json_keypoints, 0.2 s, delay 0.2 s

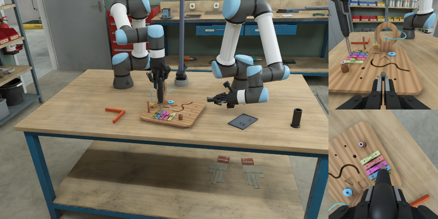R 547 -28 225, 2 1 -100, 73 -68 1, 30. L 444 241 99, -18 -96 -21, -98 18 1, 3. Camera 1915 318 796, -87 -21 -46, -21 98 -5
{"right": {"points": [544.7, -28.8, 344.8, 528.7, -10.5, 224.6, 565.4, -44.6, 225.0]}, "left": {"points": [465.0, 356.0, 124.8, 432.6, 242.7, 99.2, 454.9, 238.6, 99.1]}}

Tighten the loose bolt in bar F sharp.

{"right": {"points": [543.4, -28.7, 341.8, 530.9, -13.6, 221.7, 560.6, -41.2, 222.0]}, "left": {"points": [465.0, 356.0, 124.8, 433.9, 242.5, 99.3, 453.5, 238.9, 99.2]}}
